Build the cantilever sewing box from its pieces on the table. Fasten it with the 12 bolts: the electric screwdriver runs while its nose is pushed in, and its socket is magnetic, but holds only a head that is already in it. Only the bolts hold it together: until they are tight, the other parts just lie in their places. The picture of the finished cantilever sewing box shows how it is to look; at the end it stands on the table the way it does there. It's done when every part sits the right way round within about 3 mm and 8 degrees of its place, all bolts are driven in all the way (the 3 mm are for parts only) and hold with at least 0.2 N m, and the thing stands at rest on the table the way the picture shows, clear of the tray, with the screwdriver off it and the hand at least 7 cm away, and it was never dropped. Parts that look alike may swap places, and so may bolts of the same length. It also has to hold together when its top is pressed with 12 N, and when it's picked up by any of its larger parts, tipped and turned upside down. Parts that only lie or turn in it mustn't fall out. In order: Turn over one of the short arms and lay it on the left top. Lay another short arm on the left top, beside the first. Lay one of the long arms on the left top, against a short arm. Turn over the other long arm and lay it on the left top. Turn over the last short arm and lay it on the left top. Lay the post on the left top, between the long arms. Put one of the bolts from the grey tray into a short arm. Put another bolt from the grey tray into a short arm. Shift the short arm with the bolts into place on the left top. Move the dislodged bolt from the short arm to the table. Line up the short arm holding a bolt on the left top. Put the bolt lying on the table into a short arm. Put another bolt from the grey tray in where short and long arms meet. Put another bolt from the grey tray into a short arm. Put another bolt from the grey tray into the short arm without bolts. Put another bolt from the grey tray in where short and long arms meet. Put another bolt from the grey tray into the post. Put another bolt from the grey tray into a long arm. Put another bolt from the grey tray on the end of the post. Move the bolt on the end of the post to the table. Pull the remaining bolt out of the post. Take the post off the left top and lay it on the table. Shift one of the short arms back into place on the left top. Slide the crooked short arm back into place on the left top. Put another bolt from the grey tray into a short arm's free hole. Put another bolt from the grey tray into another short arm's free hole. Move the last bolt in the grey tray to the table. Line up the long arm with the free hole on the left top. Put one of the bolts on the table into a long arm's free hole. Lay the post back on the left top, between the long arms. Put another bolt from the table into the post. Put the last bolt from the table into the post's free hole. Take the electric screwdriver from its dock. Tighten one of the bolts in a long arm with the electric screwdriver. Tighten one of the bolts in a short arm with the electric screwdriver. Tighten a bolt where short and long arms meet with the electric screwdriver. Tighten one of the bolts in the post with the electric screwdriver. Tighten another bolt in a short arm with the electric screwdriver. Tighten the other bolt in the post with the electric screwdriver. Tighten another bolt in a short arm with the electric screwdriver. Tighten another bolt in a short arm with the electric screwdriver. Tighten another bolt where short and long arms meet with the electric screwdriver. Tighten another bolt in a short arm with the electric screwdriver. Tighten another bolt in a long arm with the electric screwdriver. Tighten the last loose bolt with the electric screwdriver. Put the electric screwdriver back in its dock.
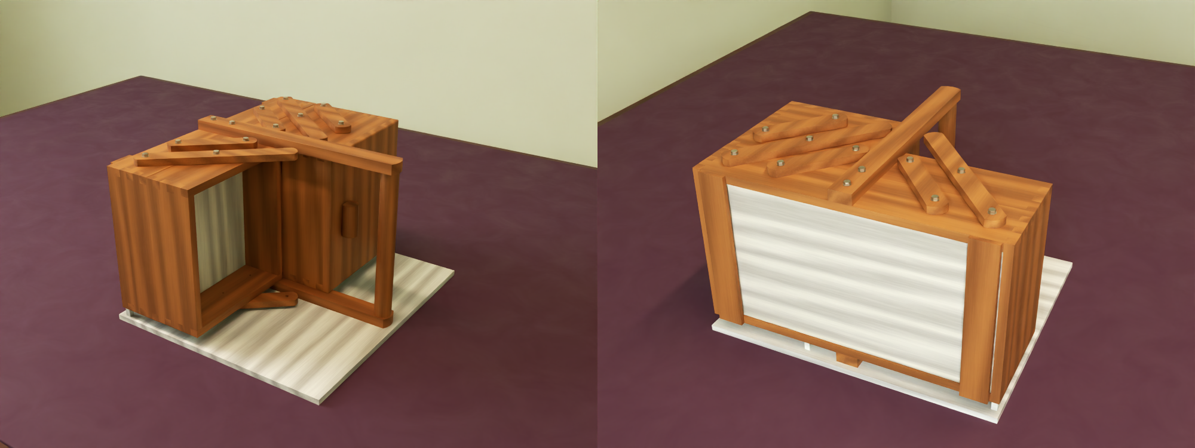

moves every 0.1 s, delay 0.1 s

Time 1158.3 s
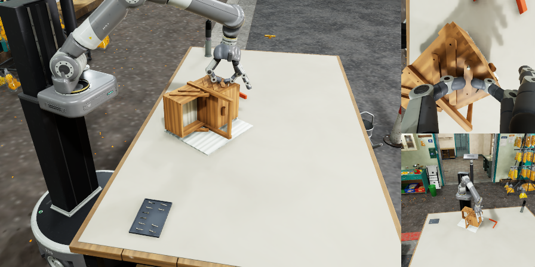C533 R525668605487599499599513511010t500483658i530613666m500516660r470613666e440571591

hold
hold
hold
hold
hold
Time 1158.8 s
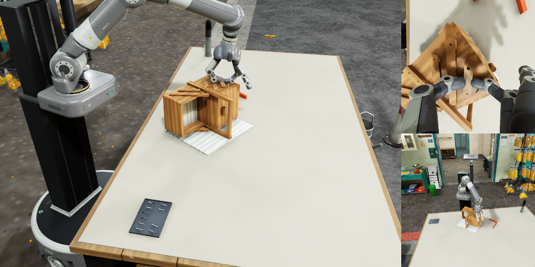C533 R525668605487599499599513511010t500483658i530613666m500516660r470613666e440571591

hold
hold
hold
hold
hold
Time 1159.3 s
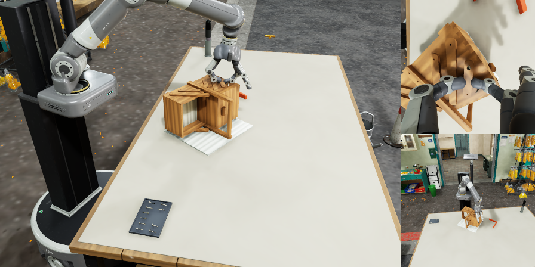C533 R525668605487599499599513511010t500483658i530613666m500516660r470613666e440571591

hold
hold
hold
hold
hold
